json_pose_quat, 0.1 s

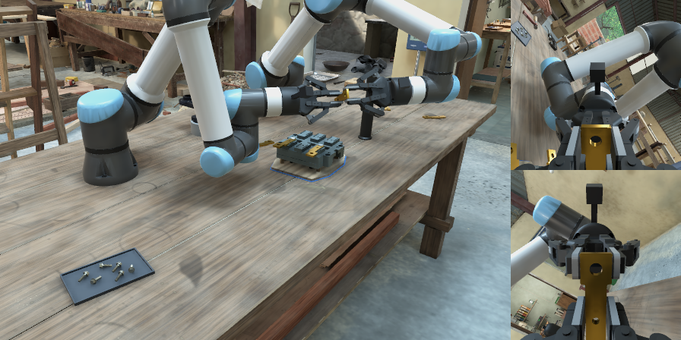R 511 1 217, 62 78 0, 40 -31 -86, 17. L 563 16 236, -59 -81 0, -41 29 86, 25. Camera 1072 -979 520, -59 69 -42, 76 65 1
{"right": {"position": [0.511, 0.001, 0.217], "rotation": [0.584, -0.704, 0.050, -0.401], "gripper": 0.017}, "left": {"position": [0.563, 0.016, 0.236], "rotation": [0.706, 0.593, -0.386, -0.034], "gripper": 0.025}}

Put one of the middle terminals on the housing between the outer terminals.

{"right": {"rotation": [0.586, -0.704, 0.047, -0.399], "gripper": 0.034}, "left": {"position": [0.563, 0.016, 0.235], "gripper": 0.014}}
